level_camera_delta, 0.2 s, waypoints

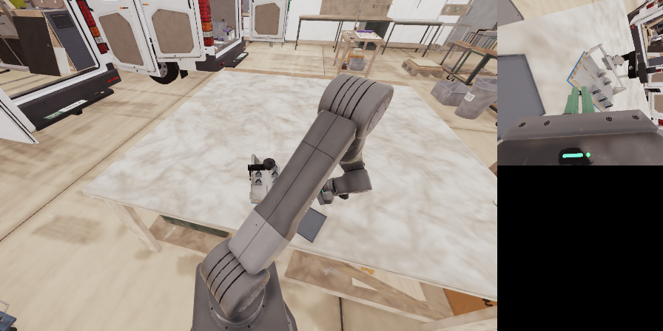R 215 629 502, -71 63 30, -42 -73 55, 6. Base. Camera 735, 0 68 73, 100 0 0

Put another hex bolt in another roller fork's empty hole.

R496498520516483494499 B500500500
